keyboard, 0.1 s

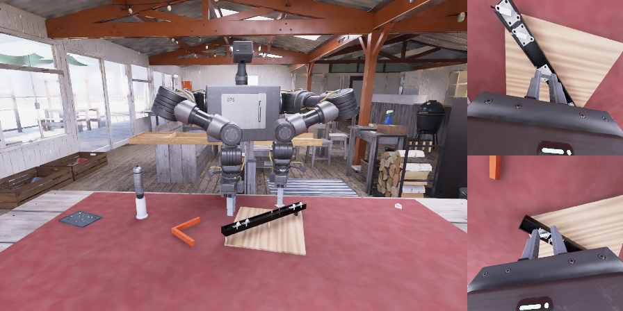R -10 421 865, 0 100 0, 21 0 98, 23. L 187 423 961, 0 100 0, -21 0 -98, 17. Base. Camera 527, 0 24 97, 100 0 0

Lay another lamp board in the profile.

L> f2 x2
